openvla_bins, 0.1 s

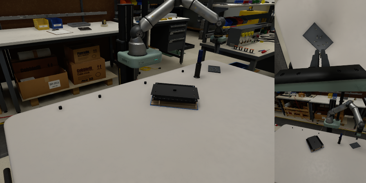R 629 -316 1537, 11 85 52, 52 40 -76, 6. Base. Camera 576, 1 -89 -46

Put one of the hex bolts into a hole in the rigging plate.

121 131 112 131 135 124 1 128 128 128
